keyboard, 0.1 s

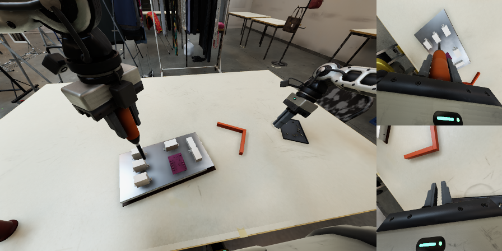R 362 362 357, -41 90 -17, 29 31 91, 11. L -138 212 201, 0 100 0, 44 0 90, 34. Base. Head -8 46. Camera 441, 0 72 69, 100 0 0

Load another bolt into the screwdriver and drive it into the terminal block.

R> d20 f3 w13 i1 e4 l4 L> x34
